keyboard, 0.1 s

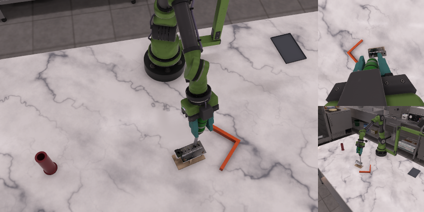R 129 884 436, 15 94 -31, -90 0 -44, 39. Camera 1096, 0 86 50, 100 0 0

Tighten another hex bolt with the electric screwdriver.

> f1 x38
